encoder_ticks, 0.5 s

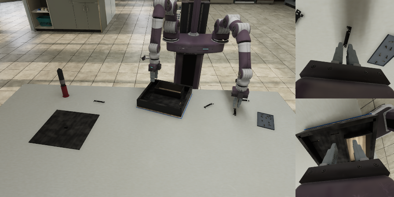R joints 21 28 31 107 1 15 -91, 370 -305 142, 0 1 -100, -94 35 0, 46. L joints 5 64 16 63 0 37 -19, 554 233 67, 0 0 -100, 23 97 0, 16. Torso joints 765. Base. Camera 1697 -275 877, -82 -5 -56, -6 100 0
2285,2369,2396,3263,2062,2214,1010,46,2106,2780,2234,2762,2047,2467,1837,16,765,0,0,2048

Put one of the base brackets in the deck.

2384,2466,2314,3099,2053,2358,917,46,2102,2784,2234,2758,2049,2461,1823,16,765,0,0,2048
